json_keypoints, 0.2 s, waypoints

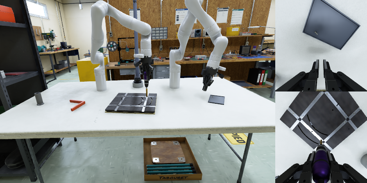R 335 72 175, 0 0 -100, -80 -60 0, 31. L 341 485 85, 1 -23 -97, 100 -4 2, 11. Camera 1373 41 430, -94 -3 -33, -2 100 -4
{"right": {"points": [334.9, 72.7, 295.1, 355.6, 87.4, 175.1, 314.9, 57.0, 175.1]}, "left": {"points": [339.1, 511.7, 201.8, 356.3, 484.0, 85.3, 325.3, 485.2, 84.6]}}

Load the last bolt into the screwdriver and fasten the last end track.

{"right": {"points": [334.8, 72.6, 296.0, 351.7, 84.4, 176.0, 318.8, 59.8, 176.0]}, "left": {"points": [339.9, 517.0, 198.5, 355.6, 503.9, 79.2, 325.2, 498.0, 79.9]}}
